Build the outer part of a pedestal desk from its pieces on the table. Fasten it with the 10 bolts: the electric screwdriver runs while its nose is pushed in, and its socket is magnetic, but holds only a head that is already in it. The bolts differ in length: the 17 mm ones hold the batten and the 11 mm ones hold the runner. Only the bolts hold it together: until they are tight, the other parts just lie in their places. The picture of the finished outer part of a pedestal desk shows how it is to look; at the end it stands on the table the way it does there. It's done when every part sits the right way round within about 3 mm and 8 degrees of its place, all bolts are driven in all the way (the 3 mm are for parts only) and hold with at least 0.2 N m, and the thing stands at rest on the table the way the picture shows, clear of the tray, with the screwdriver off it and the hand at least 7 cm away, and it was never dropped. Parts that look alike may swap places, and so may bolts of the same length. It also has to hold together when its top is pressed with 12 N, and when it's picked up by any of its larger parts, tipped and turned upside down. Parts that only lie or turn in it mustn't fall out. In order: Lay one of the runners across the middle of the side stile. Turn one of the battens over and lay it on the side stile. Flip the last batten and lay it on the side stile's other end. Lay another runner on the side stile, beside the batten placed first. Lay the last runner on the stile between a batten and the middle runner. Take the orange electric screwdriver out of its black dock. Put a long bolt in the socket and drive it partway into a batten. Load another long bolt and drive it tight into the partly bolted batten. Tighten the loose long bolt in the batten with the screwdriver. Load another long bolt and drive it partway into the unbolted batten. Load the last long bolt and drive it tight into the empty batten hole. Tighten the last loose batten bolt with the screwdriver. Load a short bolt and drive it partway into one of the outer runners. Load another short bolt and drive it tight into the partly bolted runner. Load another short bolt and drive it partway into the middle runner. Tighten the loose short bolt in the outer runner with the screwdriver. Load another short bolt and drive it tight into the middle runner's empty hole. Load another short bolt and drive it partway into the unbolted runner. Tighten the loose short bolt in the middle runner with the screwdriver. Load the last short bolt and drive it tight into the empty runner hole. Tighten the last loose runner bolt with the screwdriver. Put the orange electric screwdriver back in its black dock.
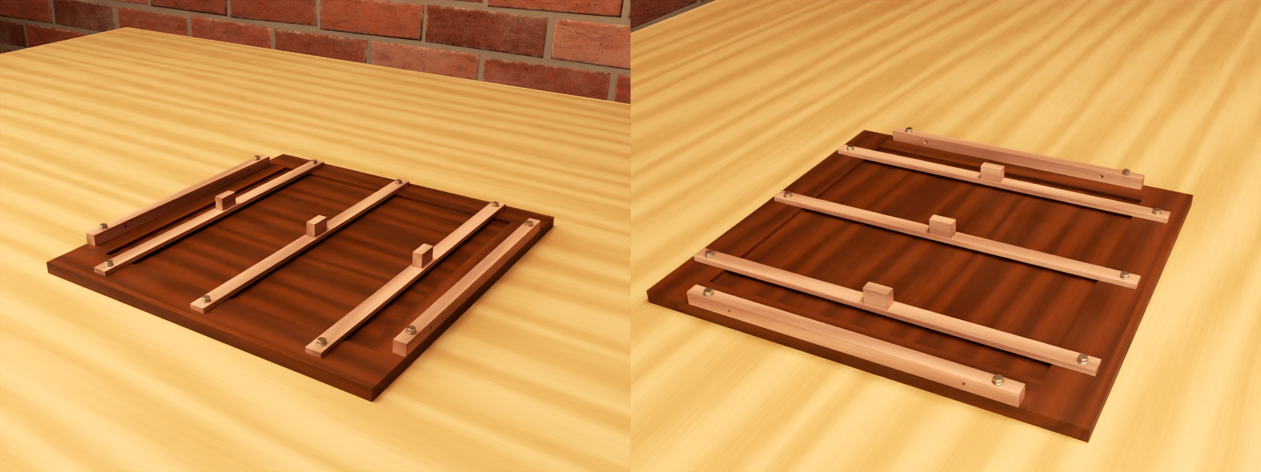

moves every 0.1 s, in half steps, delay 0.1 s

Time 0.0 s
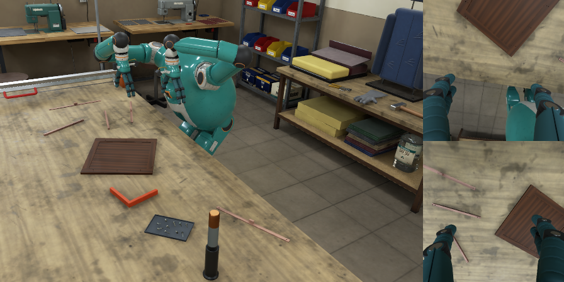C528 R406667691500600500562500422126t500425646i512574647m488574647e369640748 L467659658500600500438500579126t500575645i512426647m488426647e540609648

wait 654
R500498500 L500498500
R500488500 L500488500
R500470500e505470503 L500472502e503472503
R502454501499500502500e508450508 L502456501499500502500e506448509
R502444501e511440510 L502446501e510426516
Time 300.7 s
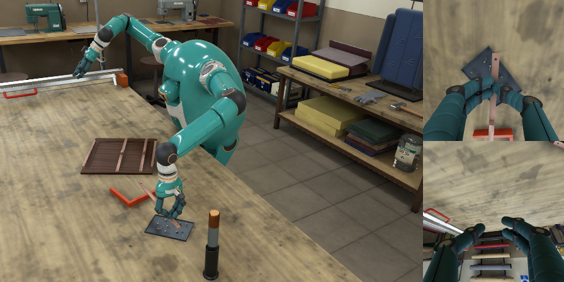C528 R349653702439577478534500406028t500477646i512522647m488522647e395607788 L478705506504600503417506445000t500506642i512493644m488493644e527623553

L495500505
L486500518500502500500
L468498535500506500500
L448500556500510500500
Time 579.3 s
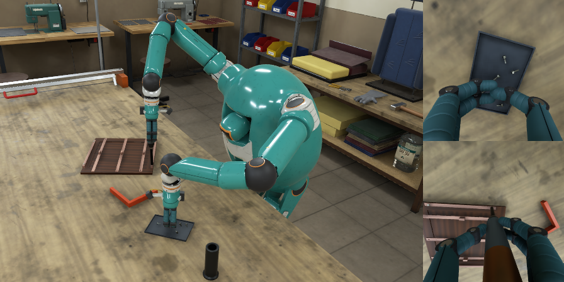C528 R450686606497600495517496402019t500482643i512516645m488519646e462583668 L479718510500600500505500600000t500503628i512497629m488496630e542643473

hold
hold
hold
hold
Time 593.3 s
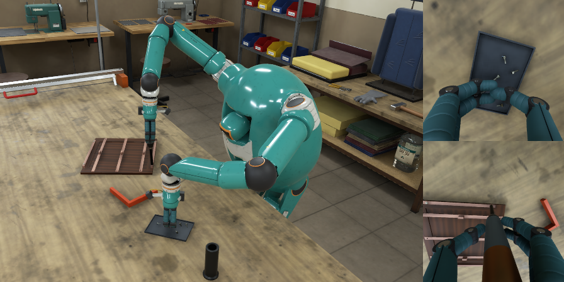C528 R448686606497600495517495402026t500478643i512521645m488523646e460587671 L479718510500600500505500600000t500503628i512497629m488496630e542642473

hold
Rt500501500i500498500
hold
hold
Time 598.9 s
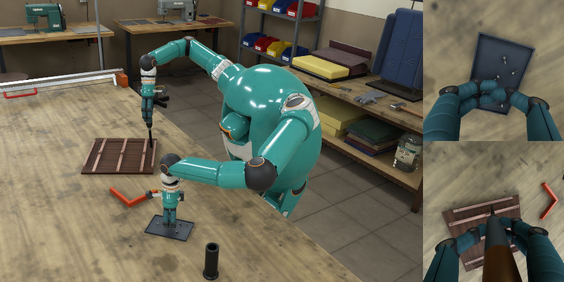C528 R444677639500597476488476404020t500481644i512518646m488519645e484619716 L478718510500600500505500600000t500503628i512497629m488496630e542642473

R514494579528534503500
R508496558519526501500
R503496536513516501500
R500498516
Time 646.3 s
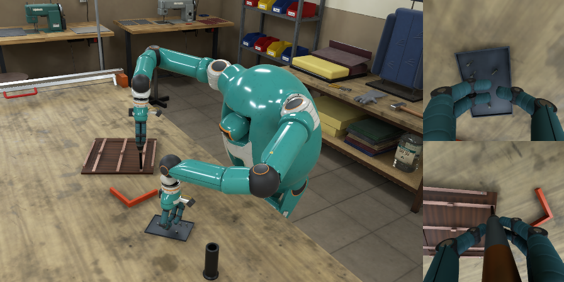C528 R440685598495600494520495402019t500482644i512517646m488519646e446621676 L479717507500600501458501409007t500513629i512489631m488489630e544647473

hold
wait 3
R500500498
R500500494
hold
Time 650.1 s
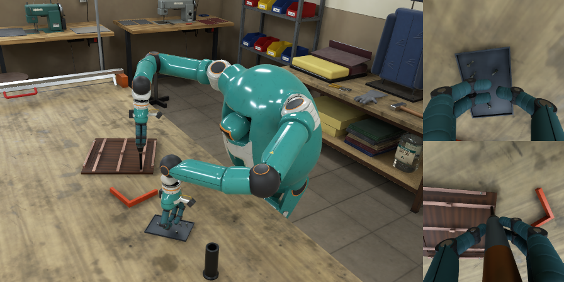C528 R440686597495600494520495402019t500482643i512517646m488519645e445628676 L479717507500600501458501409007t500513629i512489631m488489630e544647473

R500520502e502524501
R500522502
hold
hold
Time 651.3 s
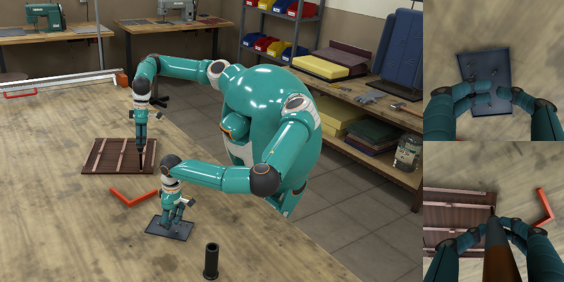C528 R440687597495600494520495402019t500482643i512517646m488519645e445630676 L479717507500600501458501409007t500513629i512489631m488489630e544647473

R500522502
hold
R500518502
R500506502
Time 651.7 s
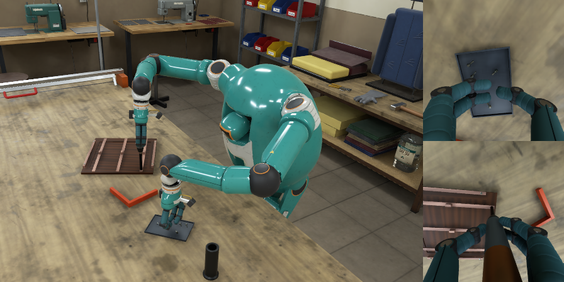C528 R440687597495600494520495402019t500482643i512517646m488519645e445630676 L479717507500600501458501409007t500513629i512489631m488489630e544647473

R498498507497500497500
R490500517487500491500
R484506529480500484500m500477490
R480510534475500484500
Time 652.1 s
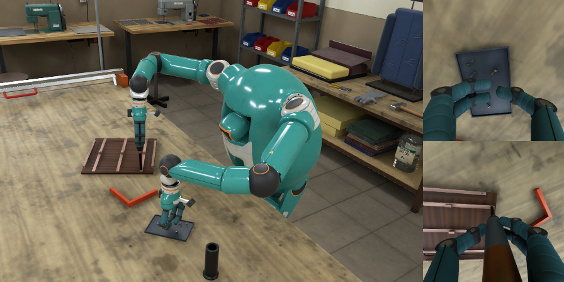C528 R438686600500599488520488403019t500482643i512517646m488519646e447629679 L479717507500600501458501409007t500513629i512489631m488489630e544647473

R480514536473500482500
R480516536473500482500
R482516533475500484500
R486514526480500486500
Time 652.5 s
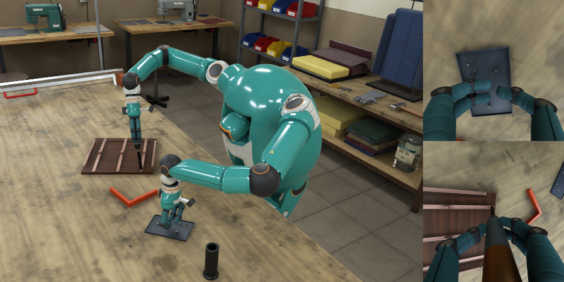C528 R434688607513593466516464408019t500482643i512517646m488519646e457623694 L479717507500600501458501409007t500513629i512489631m488489630e544646473

R490510519485500491500t500528486
R493500512493500496500
R498490507504500499500
R499480502516500504500
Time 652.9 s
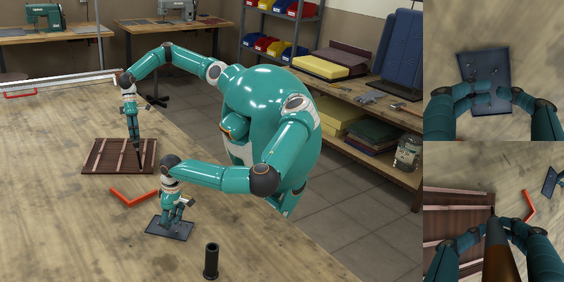C528 R432688610517590461514458410019t500481644i512517646m488519646e459621697 L479717507500600501458501409007t500513629i512489631m488489630e544647473

R500470498528498512500
R501460498544498518500
R503456495549500521500
R501462496541502516500
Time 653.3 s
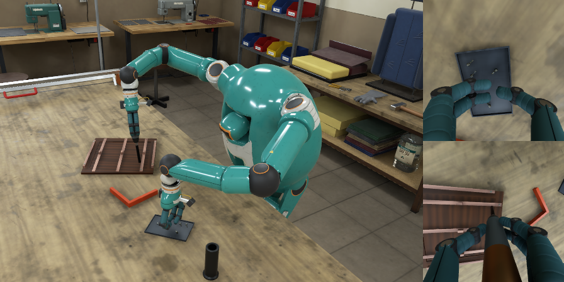C528 R432680610506599488518487403019t500482644i512517646m488519646e453623688 L479717507500600501458501409007t500513629i512489631m488489630e544646473

R501474498528502512500
R502488500
R502496500
hold
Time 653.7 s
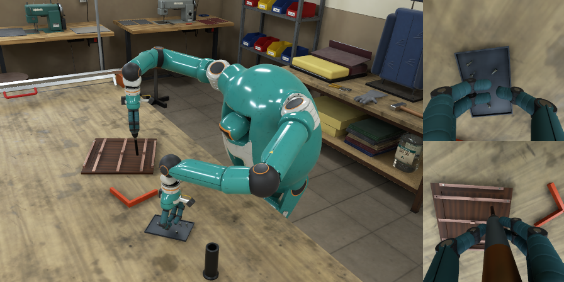C528 R432677610500600500518500402019t500482644i512517646m488519646e449623683 L479717507500600501458501409007t500513629i512489631m488489630e544646473

hold
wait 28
L502502500
L506504499
L507506496
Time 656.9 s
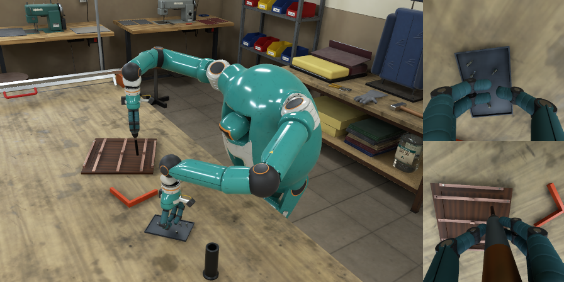C528 R432677610500600500518500402019t500482644i512517646m488519646e449623683 L479717507500600501458501409007t500513629i512489631m488489630e545647473

L507506496498498500500
L508506498
L506506500500498500500
L506508500
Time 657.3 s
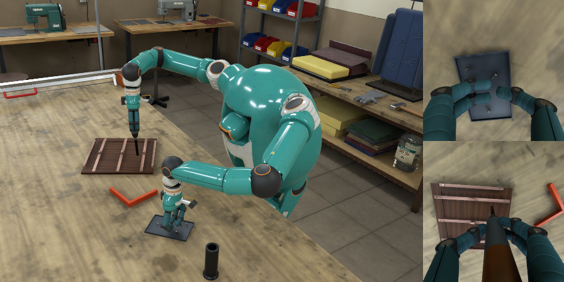C528 R432677610500600500518500402019t500482644i512517646m488519646e449623683 L481718506500600500458500409007t500513629i512489631m488489630e546647472

L508508498500498500500
L508508498
L504508499
L502508500
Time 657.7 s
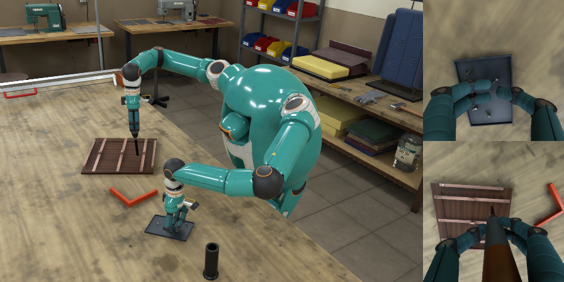C528 R432677610500600500518500402019t500482644i512517646m488519646e449623683 L482720506500600500460500409007t500513629i512489631m488489630e547648472

L500508500
L500508500
L500508500
L500506502
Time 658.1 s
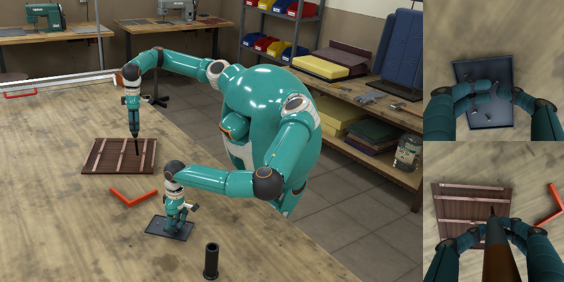C528 R432677610500600500518500402019t500482644i512517646m488519646e449623683 L482722506500600500459500409007t500513629i512489631m488489630e547649472

L500504502
L502504500
L501506498
L500506498
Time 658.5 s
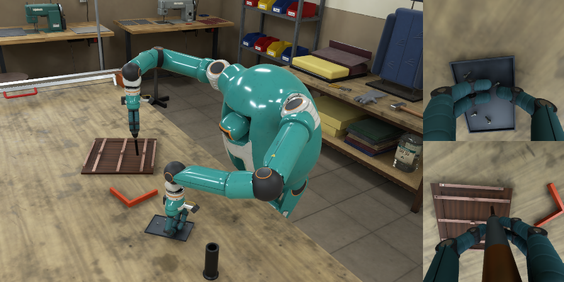C528 R432677610500600500518500402019t500482644i512517646m488519646e449623683 L482723506500600500459500409007t500513629i512489631m488489630e547650472

L500506500
hold
L500500500
hold
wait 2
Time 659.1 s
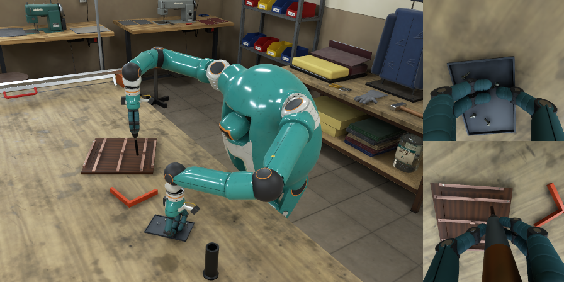C528 R432677610501600500518500402019t500482644i512517646m488519646e449624683 L482723506500600500459500409006t500512629i512489630m488489630e547650472

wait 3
Lt500499501i500501501m500501501
Lt500495500i500505500m500504500
Lm500505500
Lt500495500i500505500m500505500
Lt500498500i500501500m500502500
Lt500499499i500501499m500501499
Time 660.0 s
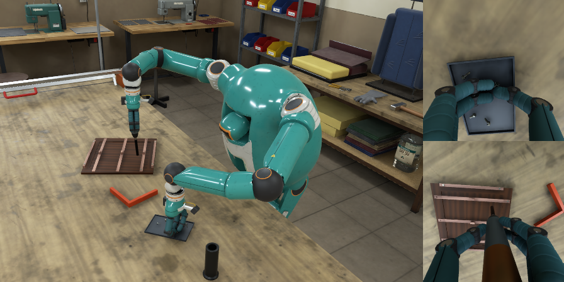C528 R432677610500600500518500402019t500482644i512517646m488519646e449623683 L482723506500600500459500409000t500508629i512493630m488493630e547650472

Lt500497498i500503499m500503499
L500498502t500496497i500504498m500504498
L499494502
L498488500t500499499i500502499m500501499
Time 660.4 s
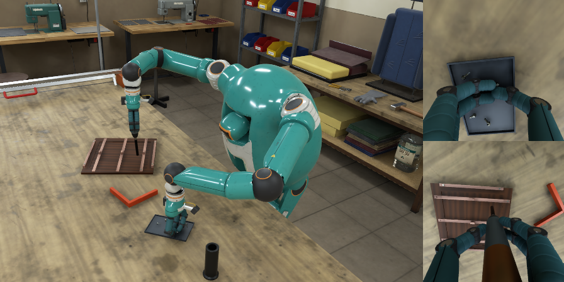C528 R432677610501600500518500402019t500482644i512517646m488519646e449623683 L482723506500600500459500409000t500505628i512496630m488496630e547650472

L496484501
L496478501t500498499m500501499
L497474503t500499500i500501500m500501500
L499480502
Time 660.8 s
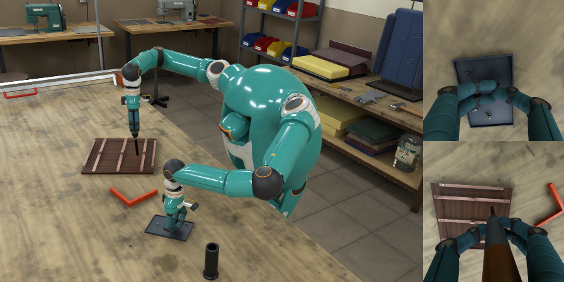C528 R432677610500600500518500402019t500482644i512517646m488519646e449623683 L481719506500600500460500409000t500506628i512496629m488496629e547647472

hold
Lt500498499
L500500500i500502499
hold
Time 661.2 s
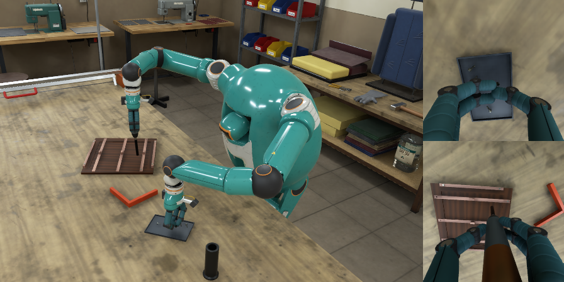C528 R432677610500600500518500402019t500482644i512517646m488519646e449623683 L481717506500600500460500409000t500506628i512496630m488496630e546647472

hold
hold
hold
hold
Ri500478490
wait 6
R501498498 L498500500498502500500
R507496488494498500500 L485500506494514500500
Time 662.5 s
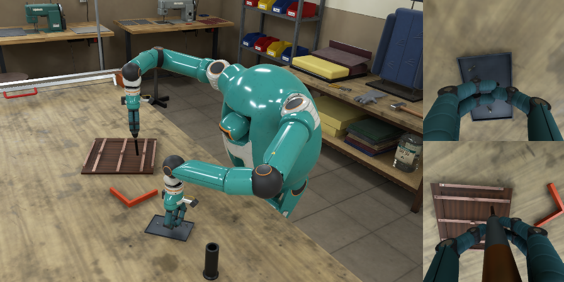C528 R432677610501600500518500402019t500482644i512517646m488519646e449623683 L481717506500600500459500409000t500505628i512496630m488496630e546647472

R515494476485494498500 L468498514488532501500
R524490457476490496500 L451496525480558503500
R536486437468486496500 L440496533470580505500
R545484425461484493500 L440494540466594511500
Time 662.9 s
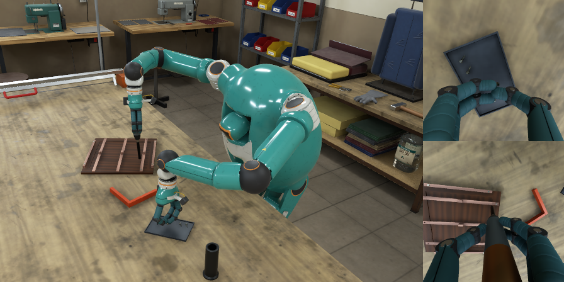C528 R437675602503599486523486404019t500482644i512517646m488519646e449624683 L473717510497599489432489428000t500505628i512496630m488496630e539646476

R550482421456484490500 L447494544465600517500
R552486421456484490500 L458496546468602522500e484480508
R551490425460484489500 L468498545474604527500m500502499
R540492438469486491500t500528485 L478496545479604532500t500497499
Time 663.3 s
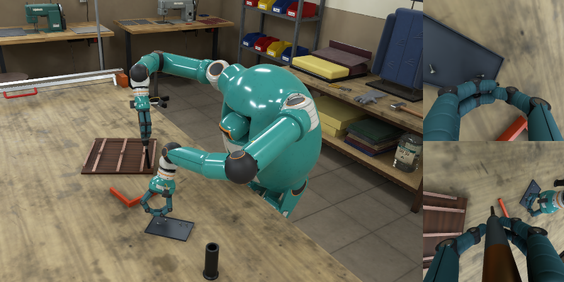C528 R449672583514588455533453418019t500482644i512517646m488519646e449630683 L460716521464591478407465509000t500505628i512496630m488496630e531642481

R525492452476490494500 L488494544484602537500t500497498i500503499e545492464
R515492469484494496500 L499494544491602539500t500496498m500503499
R508496484491496496500 L509494545497602538500
R505498488495498497500 L519496543504598534500e571508462
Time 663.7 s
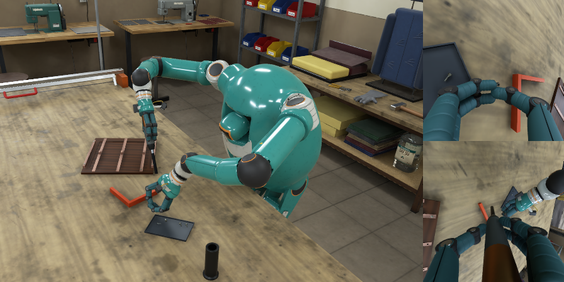C528 R453671575521581445535442427019t500482644i512517646m488519646e448634681 L459714532435575512453447571000t500505629i512496630m488497630e542640473

R506498490496498499500 L522496540510592532500t500497498e555506472
R504498493496498499500 L521496536516580529500
R505500495 L520496532516568523500
R503498495498500499500 L519494526516562521500e437426528
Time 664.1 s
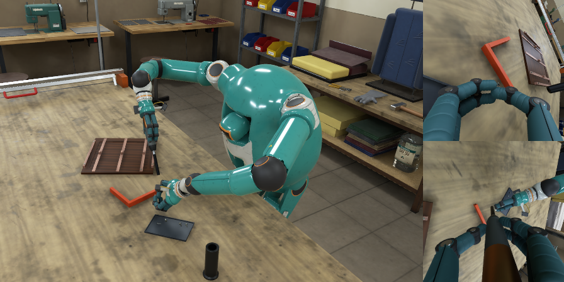C528 R455671573522579443536439429019t500482644i512517646m488519646e448636680 L464713541442558558514437577000t500505629i512497630m488497630e545635470

R504506493496498499500 L522496521515554517500
R509514485 L520496516511542512500
R514524480498500499500 L517500512507528504500
R513528478e494516483 L507498504502512501500
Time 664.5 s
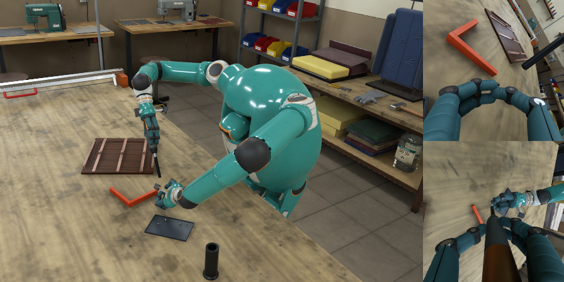C528 R456673571523578442536438430019t500482644i512517646m488519646e447637679 L468712546458548577542435563000t500505628i512497630m488497630e536628475

R512528483
R507520488 L500500500500500500500
R504510493
R501504498
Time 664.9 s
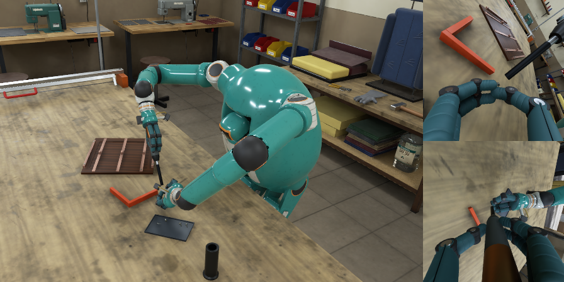C528 R458679567523578442535437431019t500482644i512517646m488519646e446642675 L469712546460547579544434561000t500505628i512497630m488497630e534628476

hold
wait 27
R500500498
R502506493
R504512491
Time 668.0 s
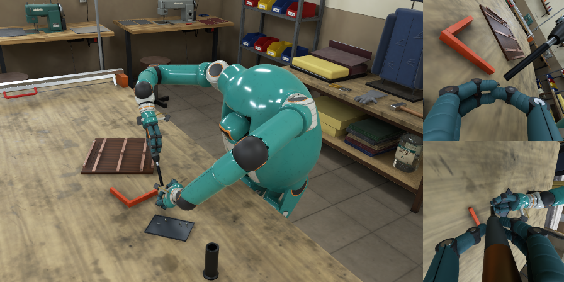C528 R458679567523578441535437431019t500482644i512517646m488519646e446642675 L469712546460547579544434562000t500505628i512497630m488497630e534628476

R502508493
R503504497
R501504498 L500498500
R500504500
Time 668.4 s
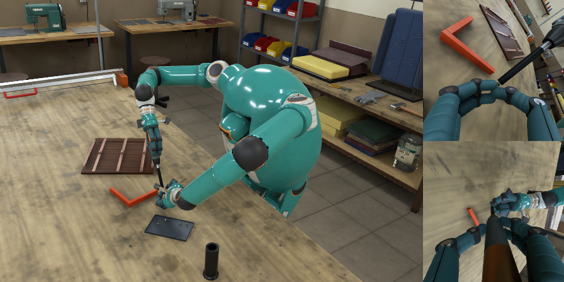C528 R459681565523578441535437431019t500482644i512517646m488519646e446644674 L469712546460547579544434562000t500505628i512497630m488497630e534628476

R498504500503506497500
R500504500504512493500
R500500498507522486500 Lt500498499
R501498496509532479500 Lt500497498i500503498m500503498
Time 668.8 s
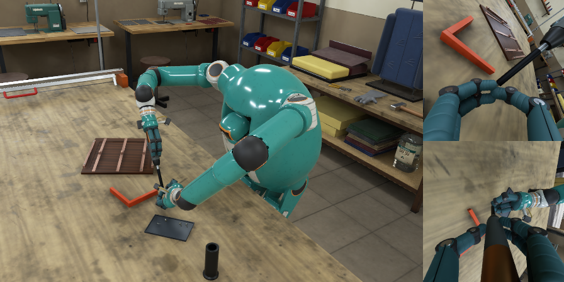C528 R459682565523578442528437427019t500482644i512517646m488519646e446644674 L469712546460547579544434562000t500504628i512497630m488497630e534628476

R503496495513536476500
R505498497512540474500
R506498500514542472500
R505498503512538474500 Lm500503499
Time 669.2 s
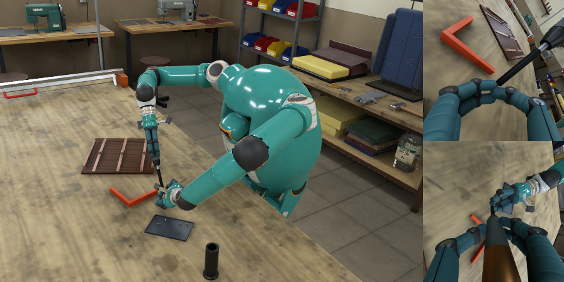C528 R459682564521579443499442419019t500481644i512517646m488519646e445643672 L469712546460547579544434562000t500504628i512497630m488497630e535628476

R500500502505518488500 Li500503499
R498500500499496502500 Lt500498499i500502499m500502499
R498500499491476515500 Lt500497498i500504498m500503498
R498498499487464524500 Lt500498499i500502499m500502499
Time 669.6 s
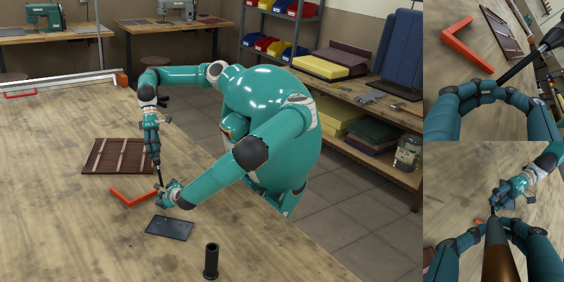C528 R459682565520580443482446418019t500482644i512517646m488519646e445643672 L469712546460547579544434561000t500504628i512497630m488497630e534628476

R500498498486460528500
R500498498486458528500 Lt500497498i500503498
R500500500488458526500e500498502 Lt500498499i500502499
R500502500488460526500
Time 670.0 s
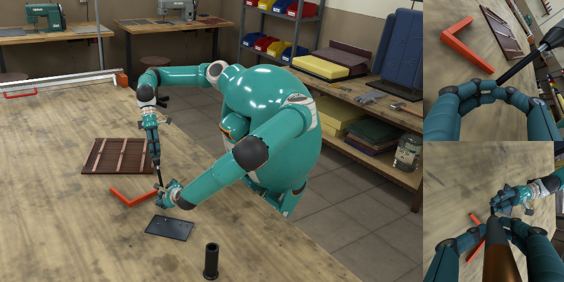C528 R459682565522579442517438423019t500481644i512517646m488519646e446644673 L469712546460547579544434562000t500504629i512496630m488497630e535628476

R498500500486460526500
R498500500486460526500
R498500499486460526500
R498498499488460528500
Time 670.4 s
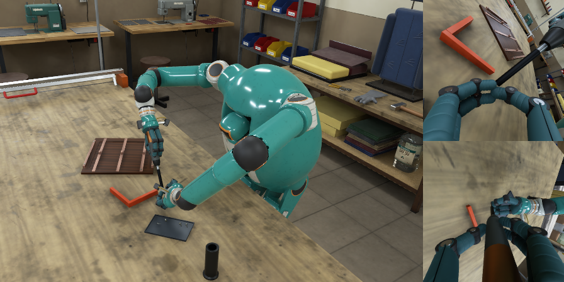C528 R459682565525577441555439443019t500482644i512517646m488519646e446645673 L469712546460547579544434562000t500504629i512496631m488497630e535628476

R500498498488460528500
R500500500486460526500
R500500500486460526500
R500500500486460528500
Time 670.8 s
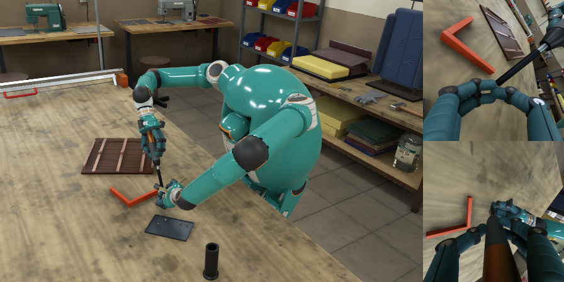C528 R458682565527577442577447465019t500482644i512517646m488519646e446646673 L469712546460547579544434562000t500505629i512496631m488497630e535628476

R500498498488458528500
R500498498489464523500
R500500500493480512500 L500500500
hold
